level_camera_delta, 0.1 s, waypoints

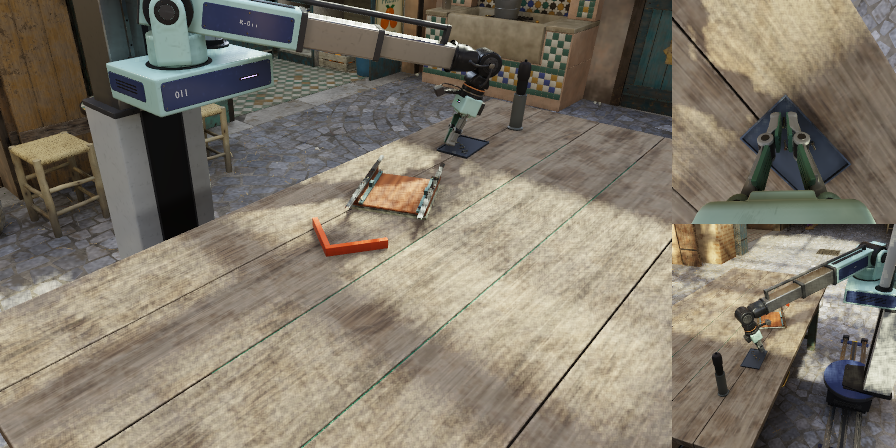R 326 575 1496, -33 94 -6, -18 0 98, 6. Base. Camera 610, 0 50 87, 100 0 0

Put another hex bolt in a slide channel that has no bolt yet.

R500500500500468500499 B500500500
